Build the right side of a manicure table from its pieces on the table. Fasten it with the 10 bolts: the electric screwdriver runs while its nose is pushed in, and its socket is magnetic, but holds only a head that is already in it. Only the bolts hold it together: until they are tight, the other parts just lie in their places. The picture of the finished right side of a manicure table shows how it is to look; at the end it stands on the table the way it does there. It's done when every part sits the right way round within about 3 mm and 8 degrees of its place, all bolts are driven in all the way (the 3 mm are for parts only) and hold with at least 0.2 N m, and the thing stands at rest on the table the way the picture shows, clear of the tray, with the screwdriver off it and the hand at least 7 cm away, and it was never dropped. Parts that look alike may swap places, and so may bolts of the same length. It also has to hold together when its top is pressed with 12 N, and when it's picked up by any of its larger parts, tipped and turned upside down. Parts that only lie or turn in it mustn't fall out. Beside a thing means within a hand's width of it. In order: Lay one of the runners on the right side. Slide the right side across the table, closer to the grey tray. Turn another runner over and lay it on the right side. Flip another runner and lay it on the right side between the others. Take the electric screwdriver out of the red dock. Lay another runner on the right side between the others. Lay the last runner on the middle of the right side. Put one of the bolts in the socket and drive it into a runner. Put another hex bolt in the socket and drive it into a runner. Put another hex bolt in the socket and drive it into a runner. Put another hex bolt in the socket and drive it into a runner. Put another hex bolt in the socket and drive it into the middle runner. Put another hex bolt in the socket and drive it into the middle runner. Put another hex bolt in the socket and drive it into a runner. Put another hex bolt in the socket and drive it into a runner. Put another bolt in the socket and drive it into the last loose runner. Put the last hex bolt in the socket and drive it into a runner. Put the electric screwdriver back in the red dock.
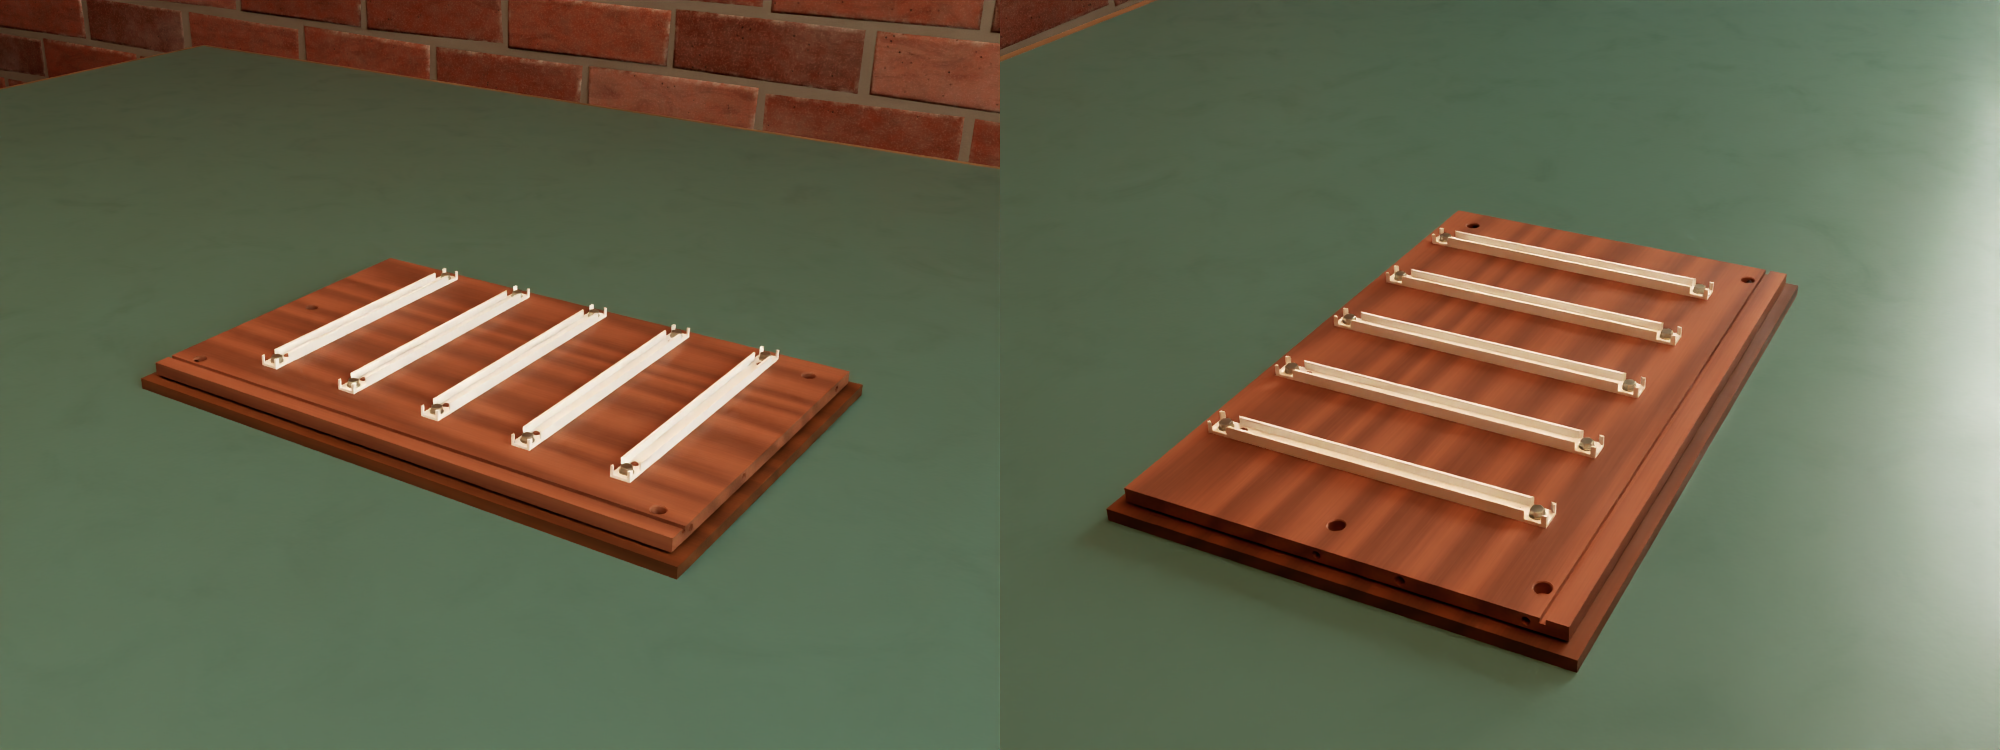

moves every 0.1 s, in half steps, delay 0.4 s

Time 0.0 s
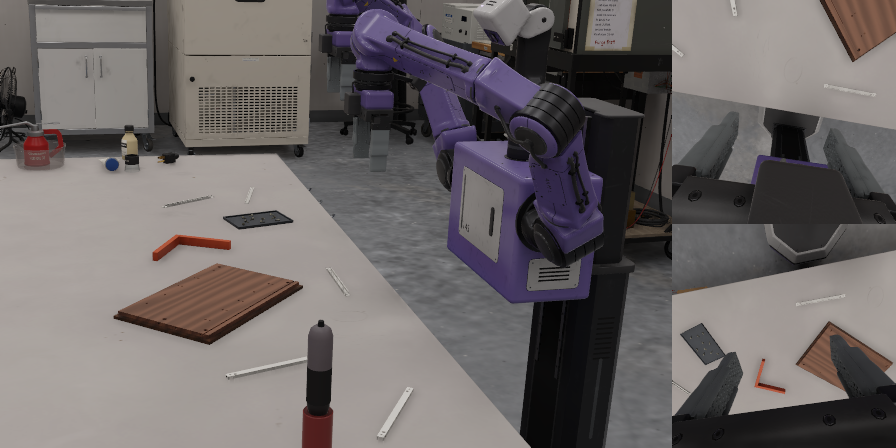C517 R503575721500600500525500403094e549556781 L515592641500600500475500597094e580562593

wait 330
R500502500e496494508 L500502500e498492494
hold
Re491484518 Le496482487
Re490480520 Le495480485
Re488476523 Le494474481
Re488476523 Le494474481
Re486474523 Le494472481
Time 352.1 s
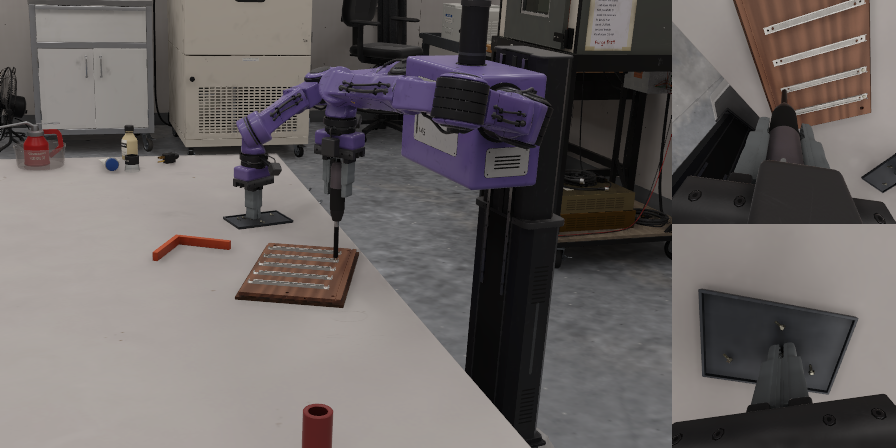C517 R453664792500600500436500423003e493592863 L503626711500600500416500554032e553564644

hold
hold
hold
hold
hold
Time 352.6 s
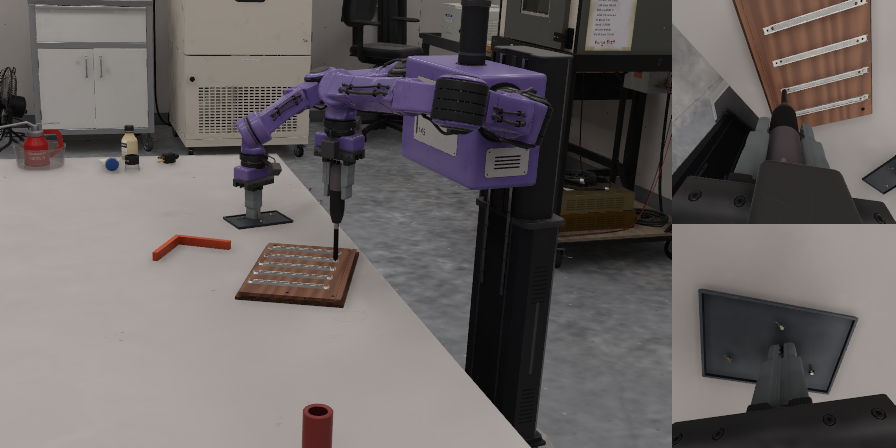C517 R453664792500600500436500423003e493592863 L503627711500600500416500554032e553564644

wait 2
R500498500 L500500500
R498492501 L500502500
R498484501 L500506500
R500476500 L500510500
R504478501 L500514500
R506486500 L500516500
R506496500 L500516500
R506504498 L500516500
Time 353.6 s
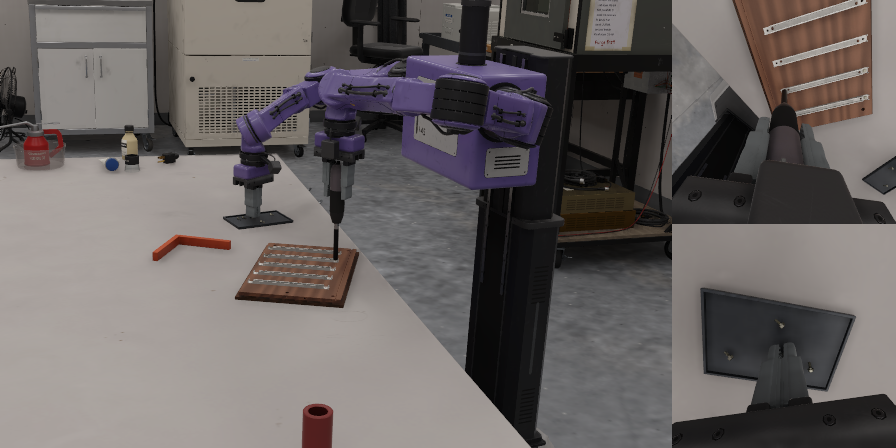C517 R453662792500600500437500423003e493591864 L503627711500600500416500554032e553564644

R506512498
R504520499
R501520497
R499516498
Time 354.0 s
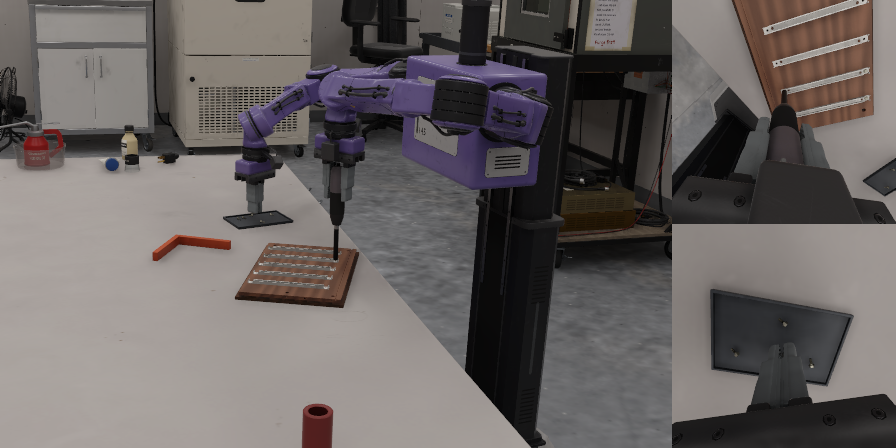C517 R454661792500600500436500423003e494590864 L503628711500600500416500554032e553564644

R497510499
R498506501500500500509 L500514500501500502500
hold
hold
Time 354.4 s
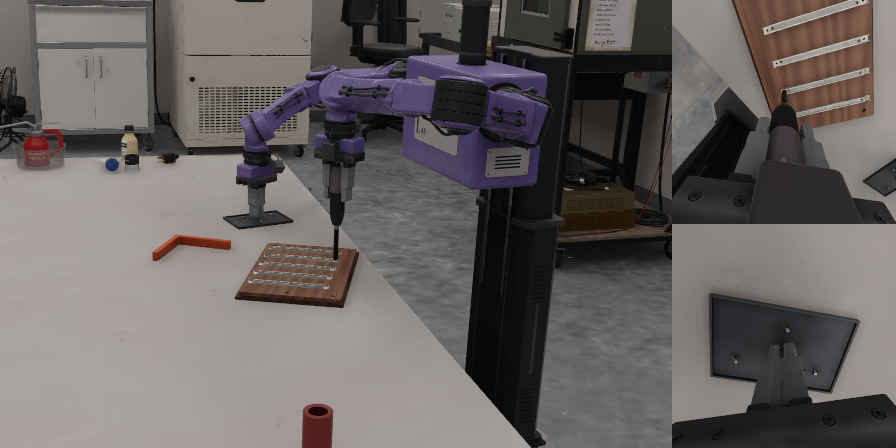C517 R455663792500600500436500423003e494591864 L503628711500600500416500554032e553565644

hold
hold
R499496498
R499488498
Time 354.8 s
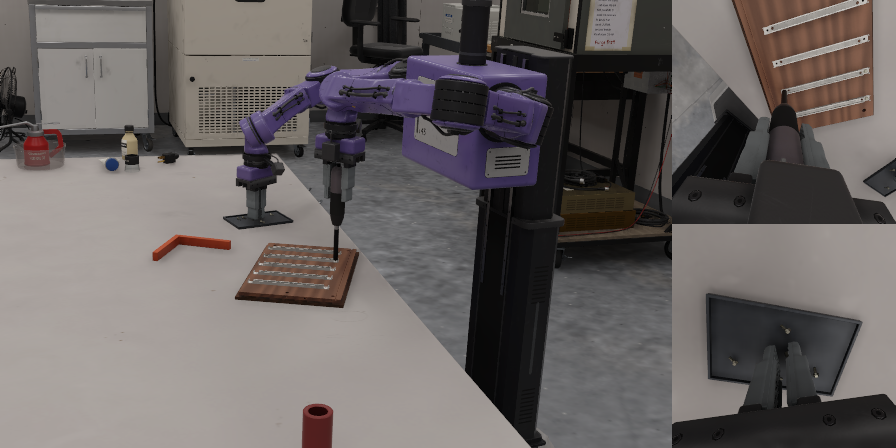C517 R455664792500600500436500423012e494591864 L503628711500600500416500554032e553565644

R499476498500494500500
R499466496500486500500e503496503
R497464497500466500500 Le499514496
R496468495500442500500
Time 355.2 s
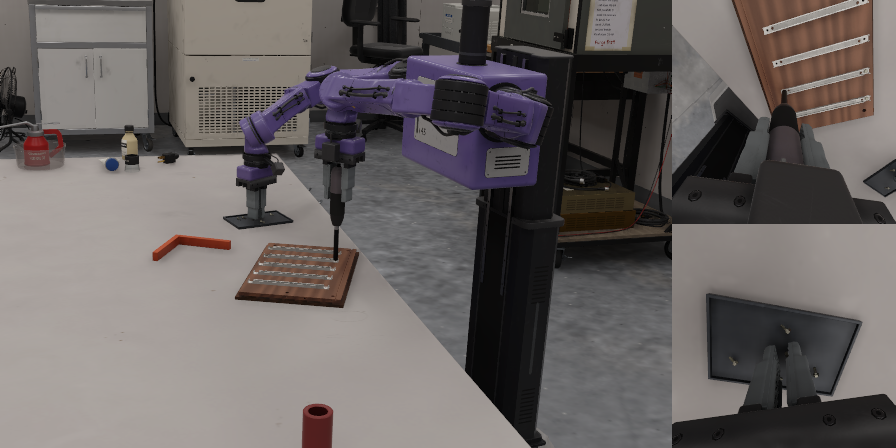C517 R455664792500600500436500423012e494591864 L503628711500600500416500554032e553565644

R494478494500418500500
R491484492500398500503
R491490490502388499500e493508490
R489492491502382499497
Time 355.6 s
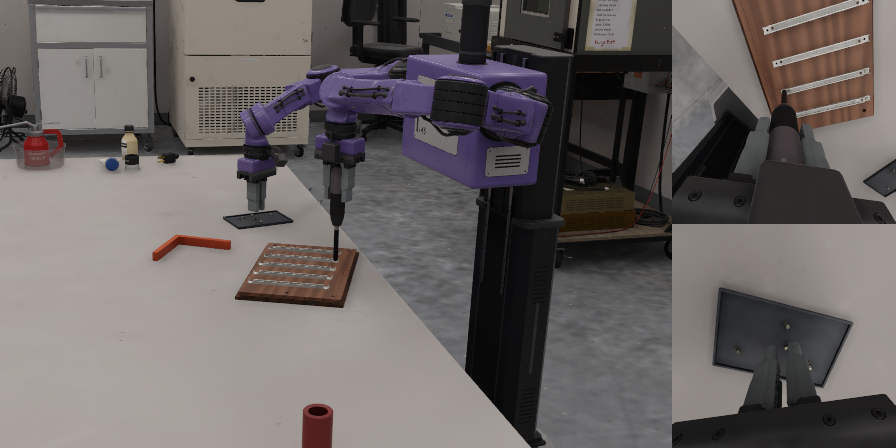C517 R455658792500600500450500413012e494590864 L503629711500600500416500554032e553565644

R489494491502382499500
R489496491500384500500
R491502492500396500500e496510493
R492512494500414500500
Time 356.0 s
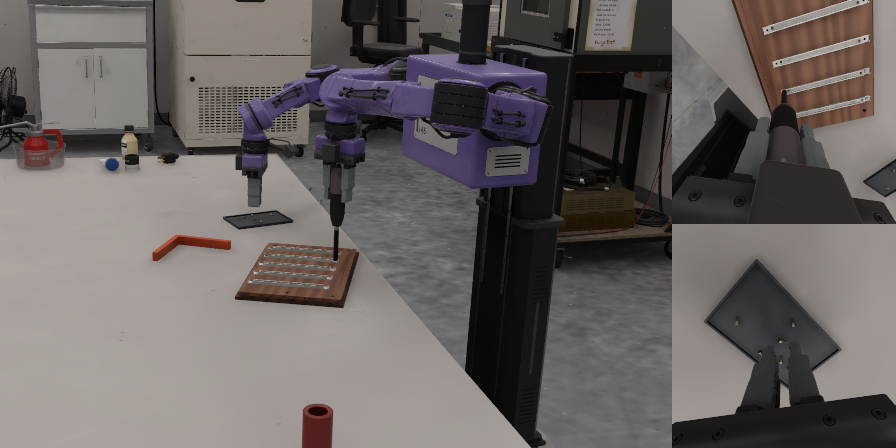C517 R453655790500600500510500400010e493591863 L503629711500600500416500554032e553566644

R494522495500440500500
R496530495500464500500
R499530496500482500500
R500524500
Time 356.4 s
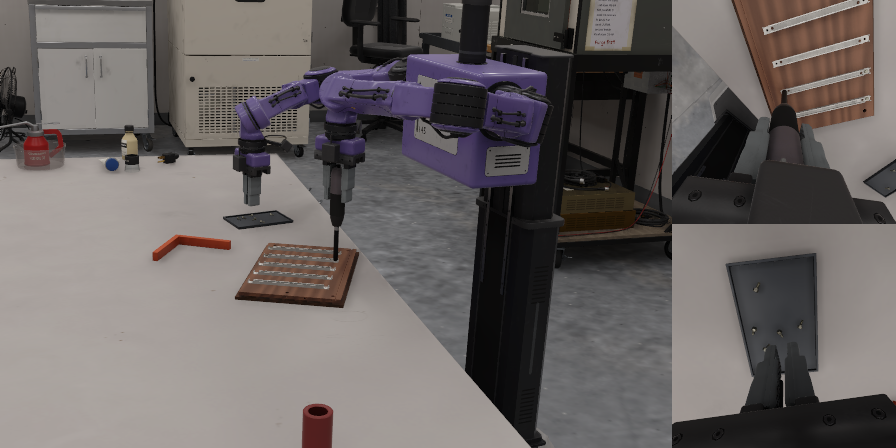C517 R452655789500600500566500425010e492592862 L503629711500600500416500554032e553566644

R498514501
hold
hold
hold
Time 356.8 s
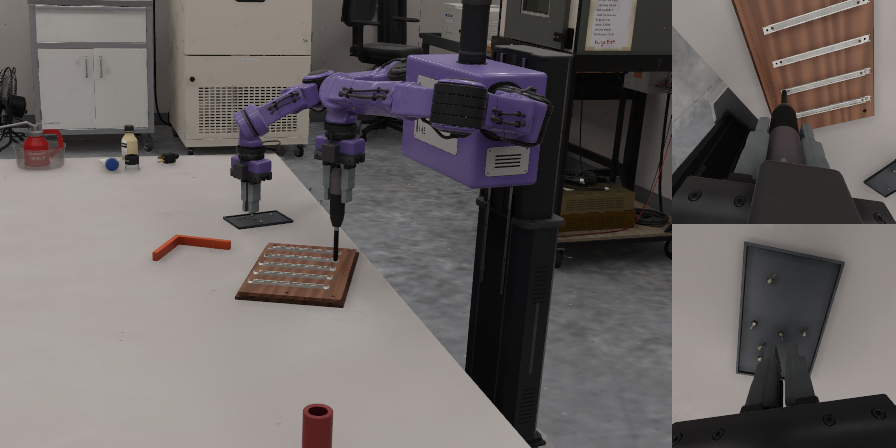C517 R452660789500600500578500437010e492594861 L503629711500600500415500553032e553566644

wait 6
R500502500
R500508500
R500514500
R499520498
R497522499
R497520499
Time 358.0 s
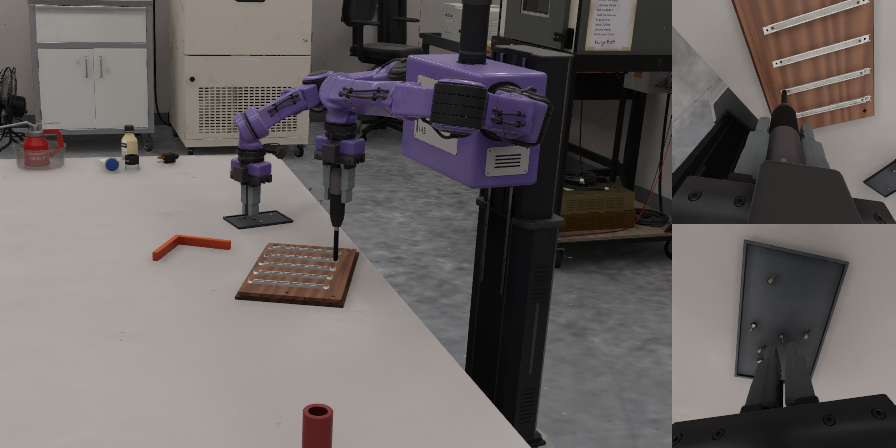C517 R452661789500600500578500437010e492594861 L503629711500600500416500554032e553566644

R500516500
R499512498
R499508498
hold
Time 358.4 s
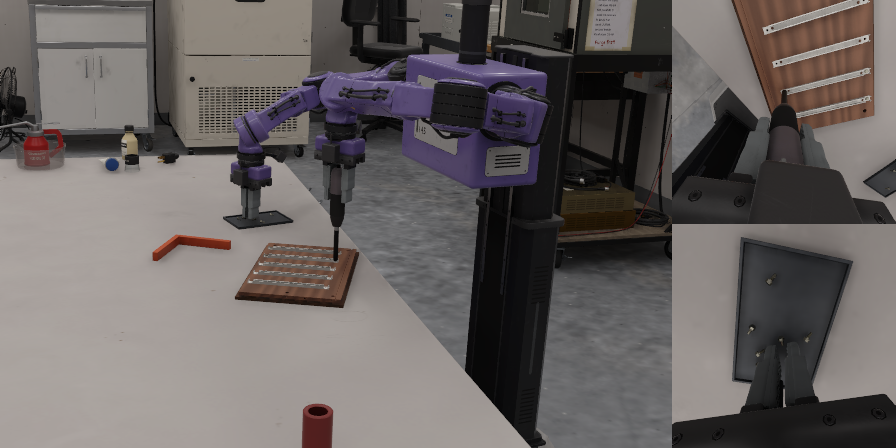C517 R451664789500600500578500437010e492595860 L503629711500600500416500554032e553566644

hold
hold
hold
hold
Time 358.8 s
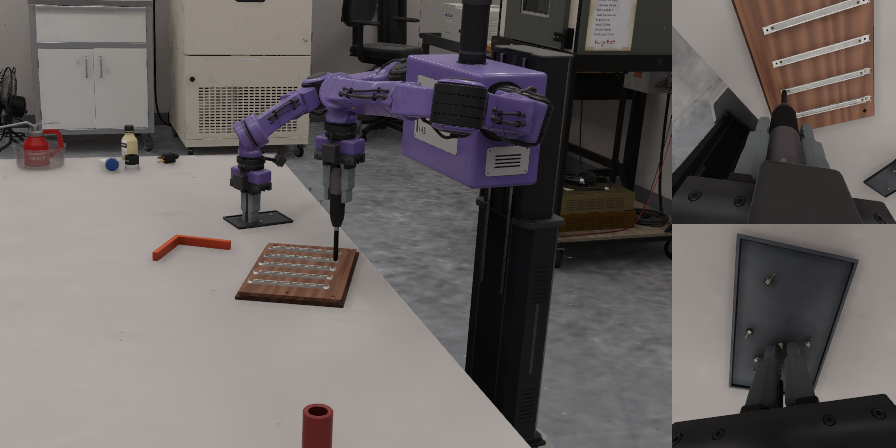C517 R452666789500600500578500437010e492595860 L503629711500600500416500554032e553566644

hold
hold
R497502499
hold
hold
R497502497500500500497
hold
R497502499500500500497
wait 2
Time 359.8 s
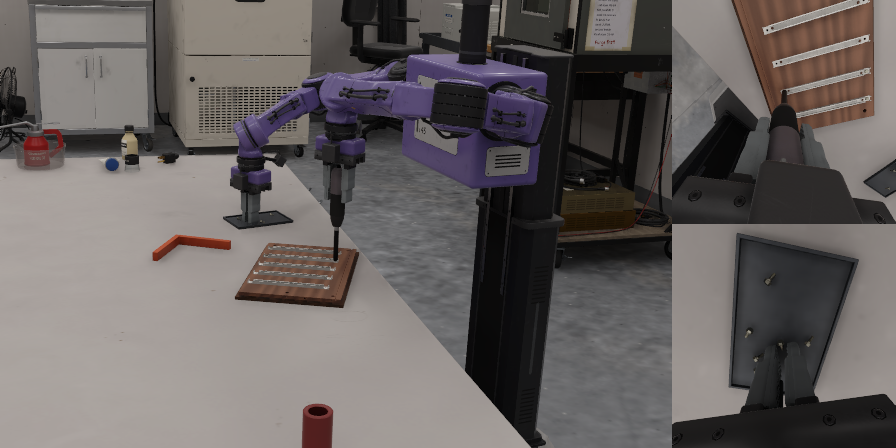C517 R452666789500600500578500437008e492595860 L503629711500600500416500554032e553566644

hold
hold
R500502500500500500509
hold
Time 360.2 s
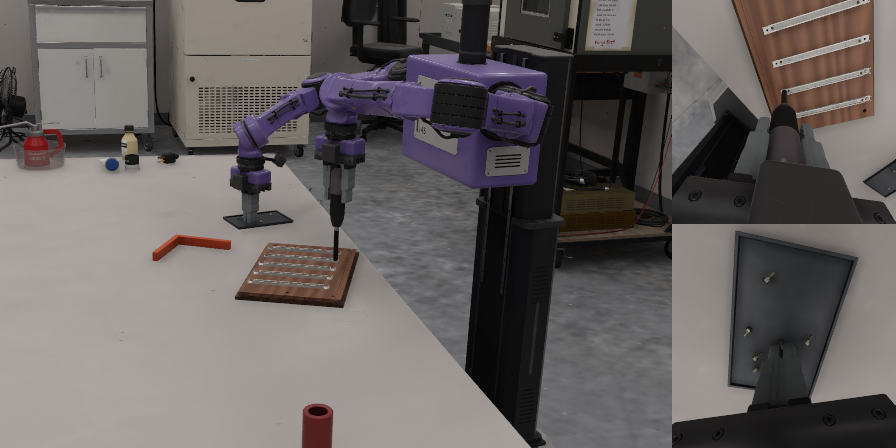C517 R451666788500600500578500437002e491595860 L503629711500600500416500554032e553566644

hold
hold
hold
hold
hold
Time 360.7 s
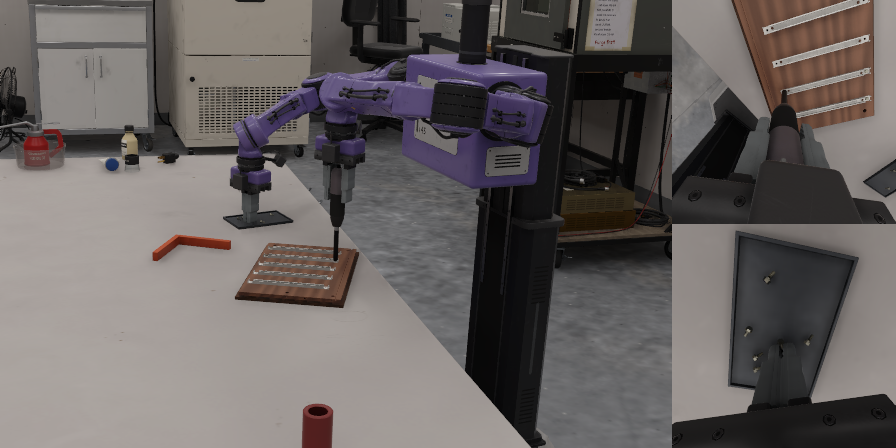C517 R451666788500600500578500437002e492595860 L503629711500600500416500554032e553566644

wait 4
R498496501
R498488501
R501474497499502498500e501498504
R504460492497508499500
R514458477491520492500
R522466457485538486500
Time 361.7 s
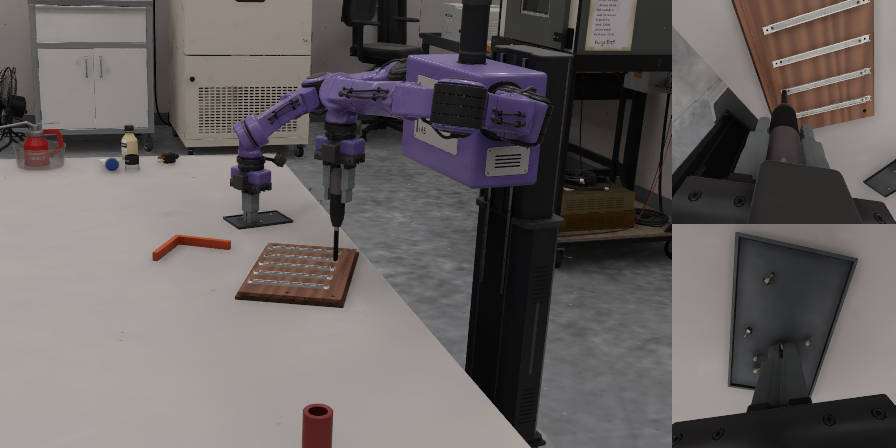C517 R451665789500600500578500437002e492595860 L503629711500600500416500554032e553566644

R538480434476560476500
R550490411471580467500e495508489
R560492395468592458500
R563494388469598447500
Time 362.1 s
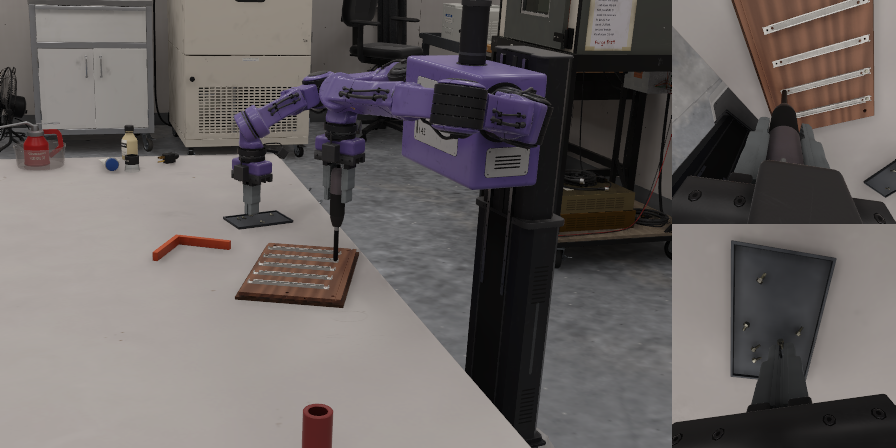C517 R453659785503600496571495430003e491594861 L503629711500600500416500554032e553566644

R563496388473598439500e493522483
R562496389477596432500
R562496389479592425500
R563494388483588419500e495534476
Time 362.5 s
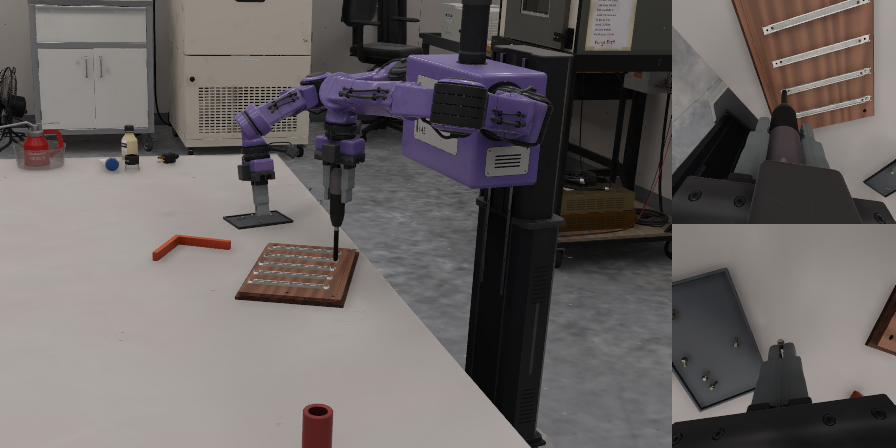C517 R463657770517595474525471408003e490595858 L503629711500600500416500554032e553566644

R563494392486582416500
R561494395492574413500
R554502410493562418500
R544512427495548430500e500544473
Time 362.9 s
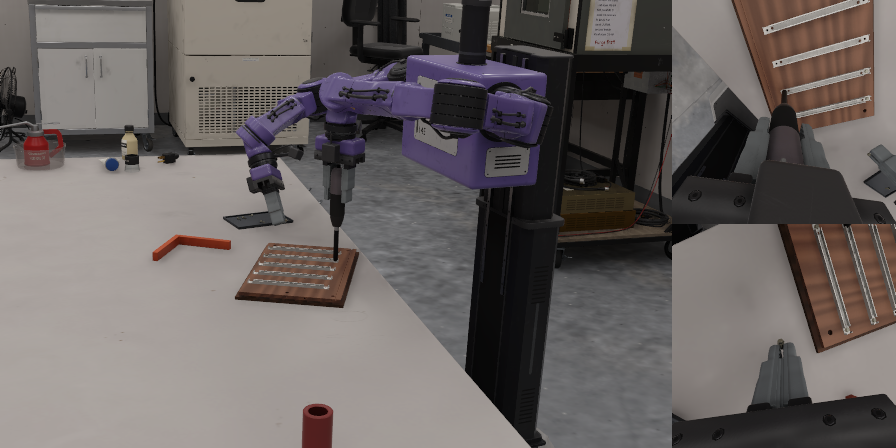C517 R474656751533580450461463416003e489599854 L503629711500600500416500554032e553566644

R531524453497532451500
R518528471497518471500
R508524487
R503516495
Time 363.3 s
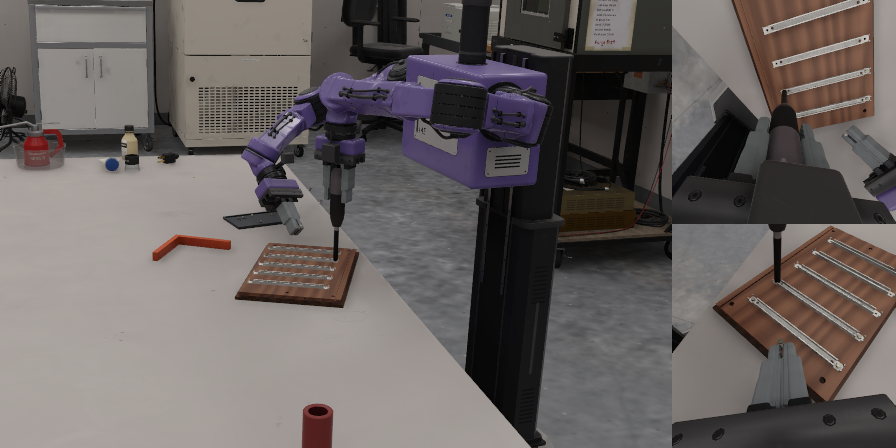C517 R483656735544559433421490440003e488606849 L503629711500600500416500554032e553566644

hold
hold
R498504501502500499500
hold
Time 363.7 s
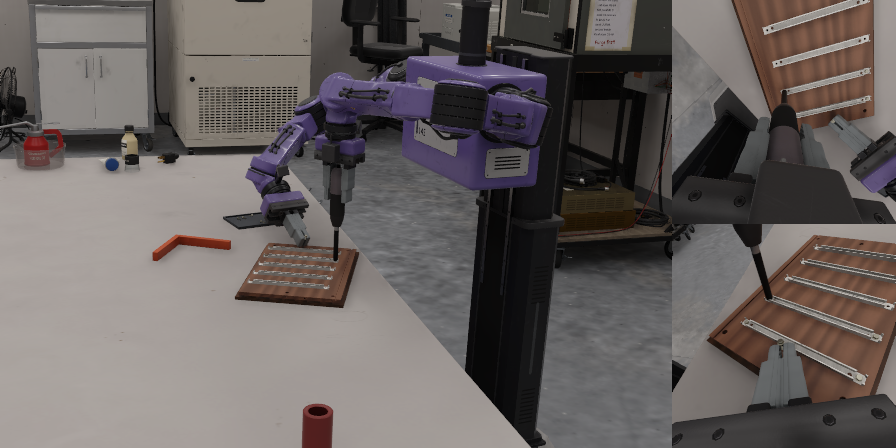C517 R486660732545553428416499446003e488610848 L503629711500600500416500554032e553566644

hold
hold
hold
hold
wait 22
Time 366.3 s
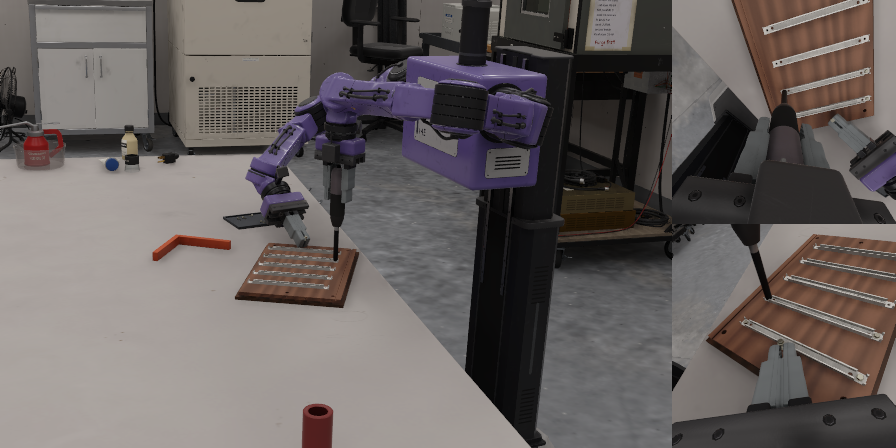C517 R486660732545553428416500446002e488610847 L503629711500600500416500554032e553566644

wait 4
L497506499500498500500
L497502499500494500500
L497498497
L497492497500494500500
L497488497
L499482498
L495470504
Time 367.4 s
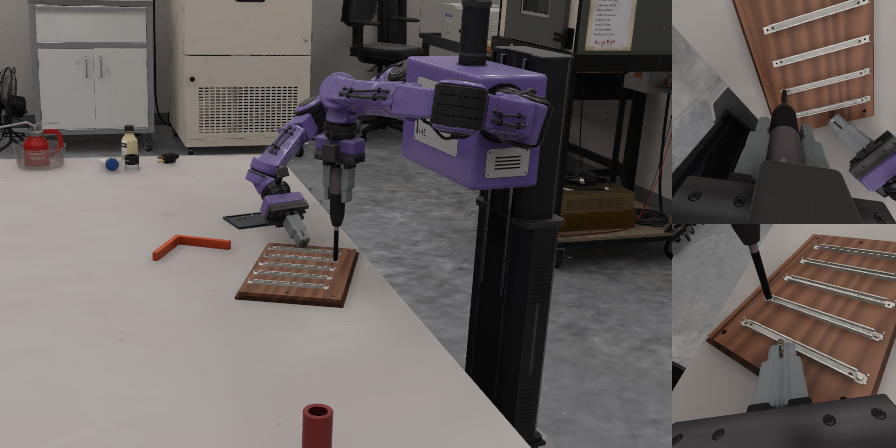C517 R486660732545553428416500446002e488610847 L503628711500600500415500552032e553566644

R501502502 L489456512
R499496503498500501500 L475448529
R494484506497500499500 L458442547500502500500
R483466514490500495500 L442438562
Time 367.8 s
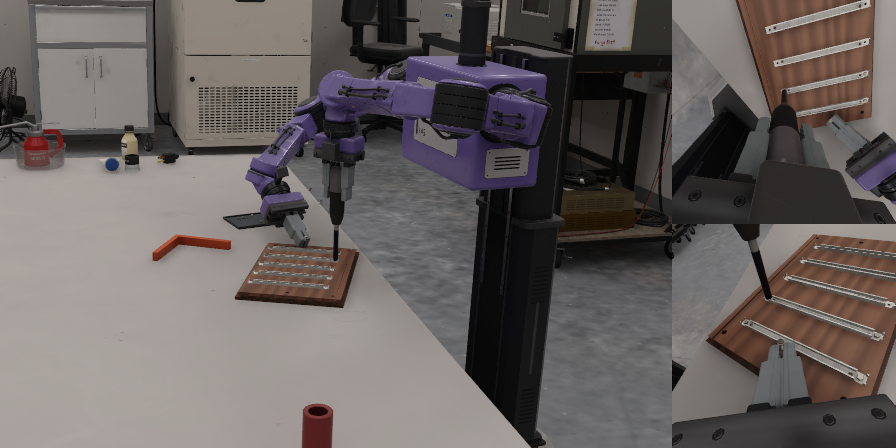C517 R486660732546553429416500446002e488610847 L503627711500600500414500551032e553565644

R469448527482500489500 L429434575
R455438537474500485500e518502526 L423430581501502502500
R445434546469500482500 L420430586501504502500
R447440546471500482500 L421432583
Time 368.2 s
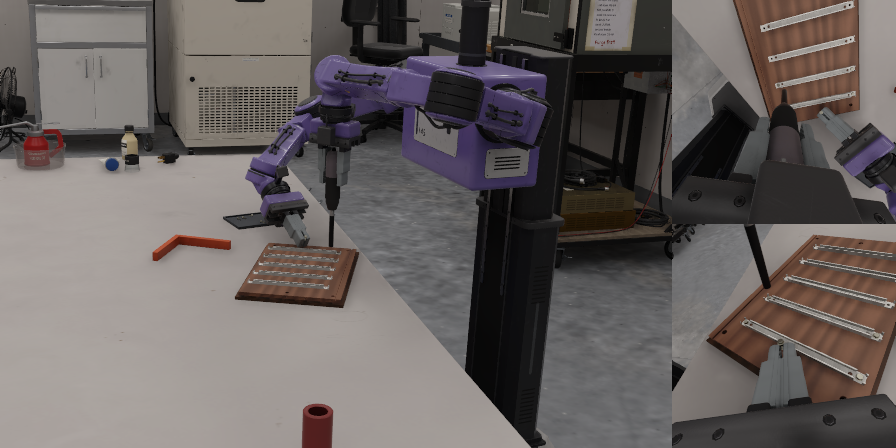C517 R485658732546552428416500446003e489609849 L498618716500600500414500551032e547560651

R459454538476500484500 L428436579501504502500
R476470522484500490500 L438444570
R490486509490500495500 L453456552
R497494503 L469470535
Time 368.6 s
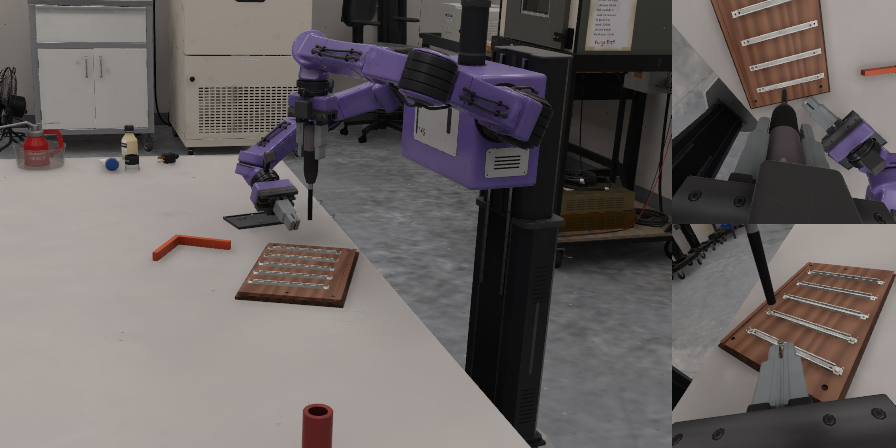C517 R478648738549538422415500447003e491609853 L485607729500600500415500552032e537553667

L484482516
hold
L498496501
hold
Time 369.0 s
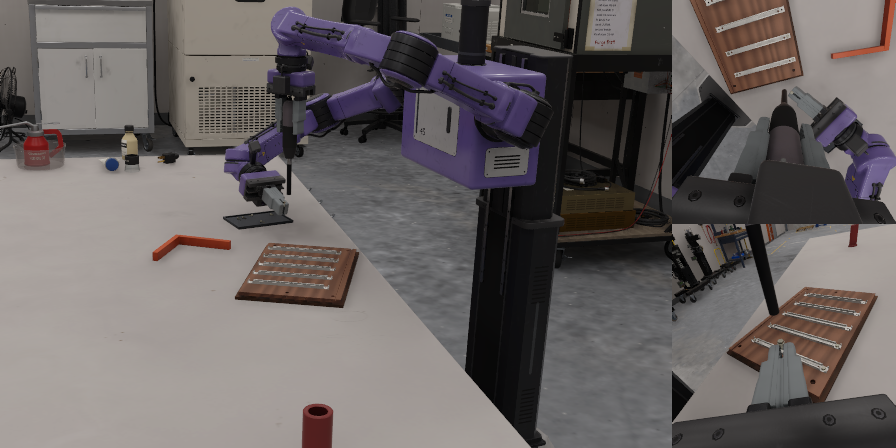C517 R473643742551527419415500447003e492609854 L475598740500600500416500554032e532550680

hold
hold
hold
hold
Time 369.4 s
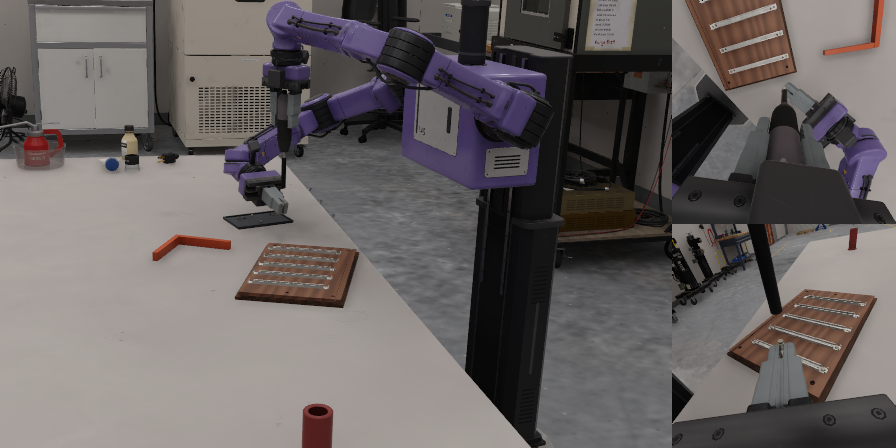C517 R473643742551527419415500447003e492609854 L473596741500600500416500554032e532549682

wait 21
L500500500
L502504499
L503512501
L503520503
L503528503
L503530503
L503528501
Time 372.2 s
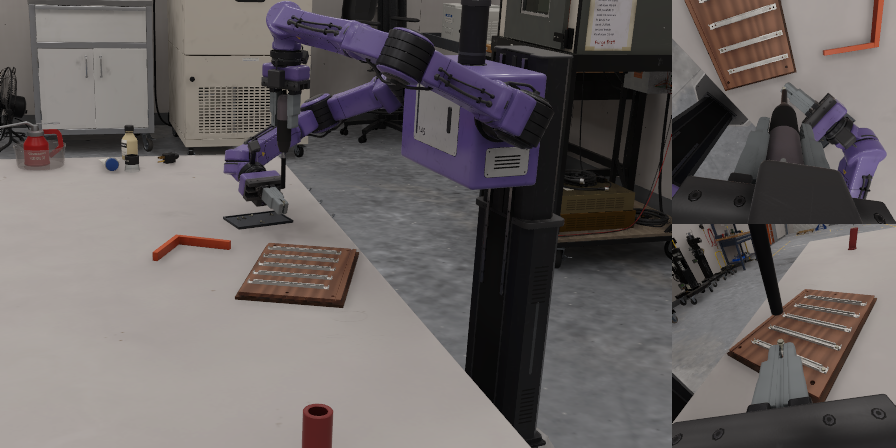C517 R473643742551527419415500447003e492609854 L473597741500600500416500553032e532550681

L502522499
L501516497
L501512497
R500498500497500497500 L499508498
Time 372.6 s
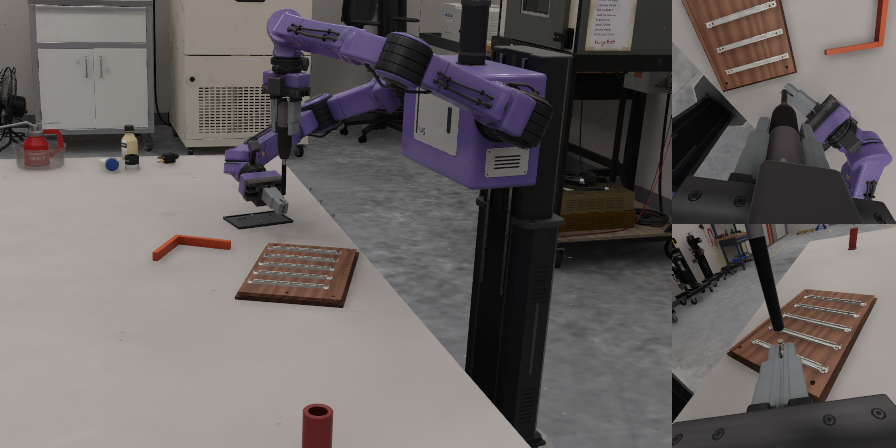C517 R473643742551527419415500447003e492609854 L474602742499600500416500554032e531552681

R501496497487500492500 L500506500
R502498499479500486500
R503496497472500484500
R503496497471500482500
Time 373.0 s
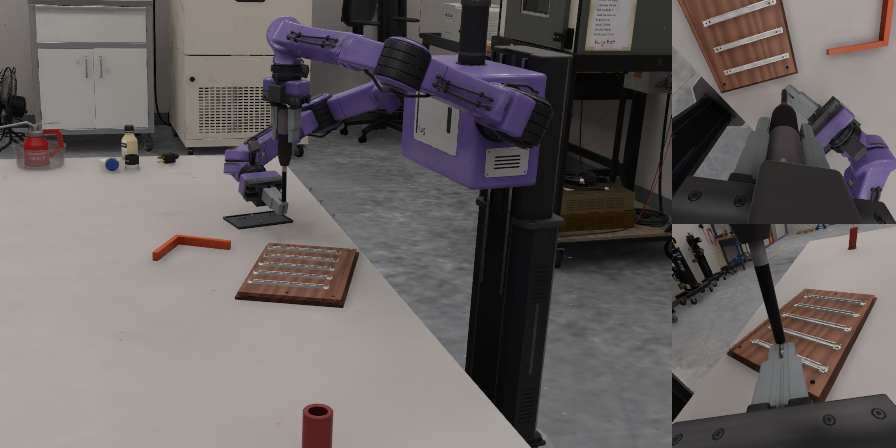C517 R473644742551527419415500447003e492609854 L474605742500600500416500554032e530554680

R503496497469500482500e513540481
R503496497469500482500
R503496497469500482500
R503496497474500485500
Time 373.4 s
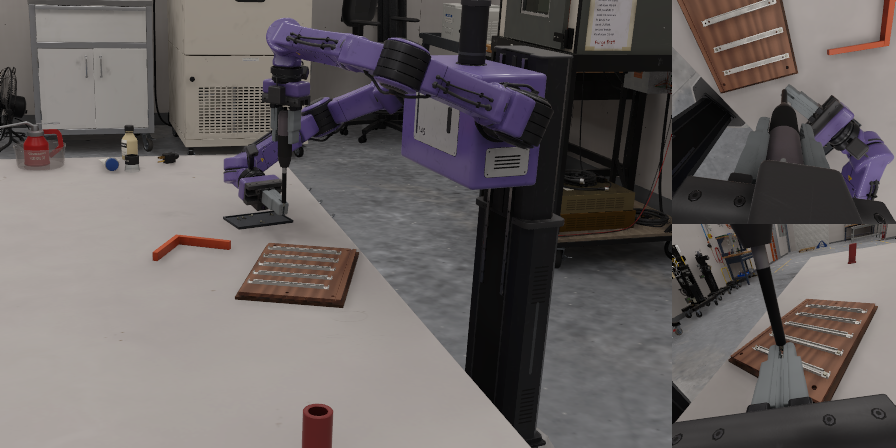C517 R474643742553514416415500447003e493613852 L474605742500600500416500554032e530554680

R501496497
R499496498497500499500 L499504498
R498498501513500508500 L499508498
R499498503521500512500 L502510499
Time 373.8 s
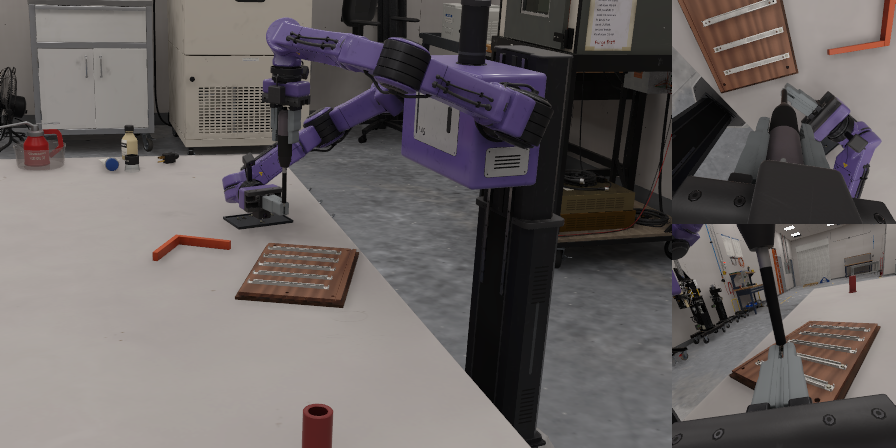C517 R474643742553494416415500447003e495620849 L474605742500600500416500554032e530554680

L502508499
hold
L502504499
R500496500500500500500
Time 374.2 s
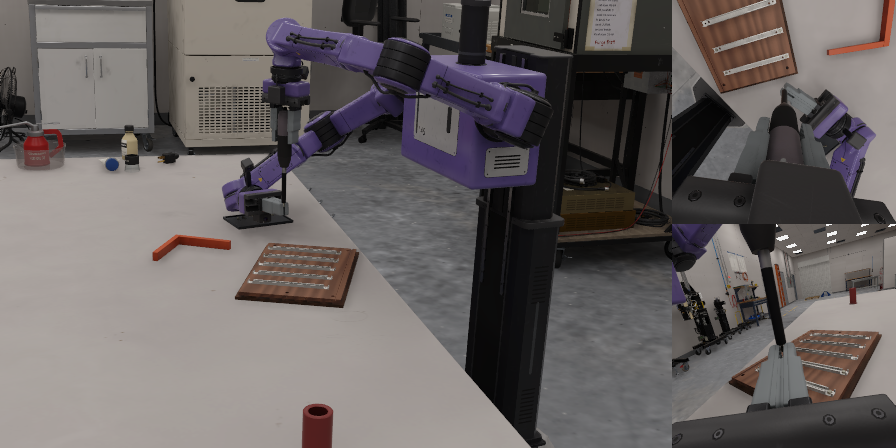C517 R474643741553494416415500447003e495618849 L474606742500600500415500553032e530554680

L501504502
hold
L499504503
L498504501
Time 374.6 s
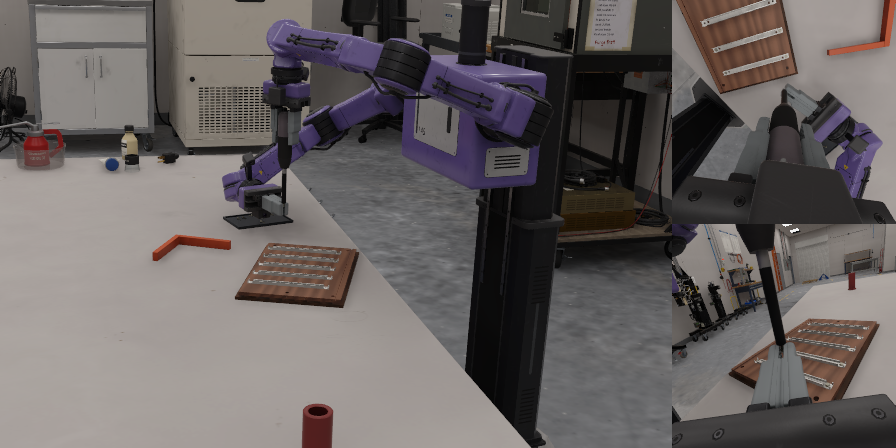C517 R474643742553501415415500447003e494616850 L474606742500600500415500553032e530554680

L497504499
L499504496500502500500
hold
L501502497
